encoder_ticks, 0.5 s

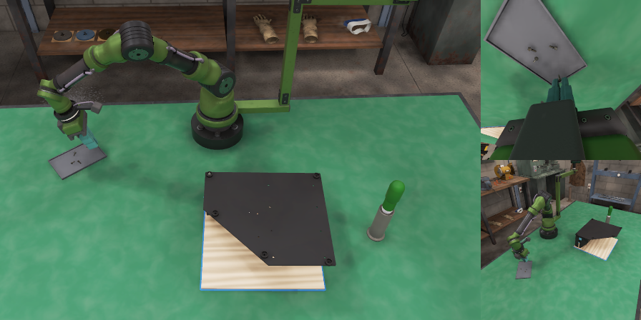R joints 52 43 -38 97 4 79 -40, 77 -386 43, -3 27 -96, -99 -13 0, 6. Camera 1041 -30 1005, -67 7 -74, 8 100 3
2636,2540,1613,3149,2099,2942,1597,6

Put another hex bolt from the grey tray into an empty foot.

2472,2470,1684,3165,1875,3066,1485,0
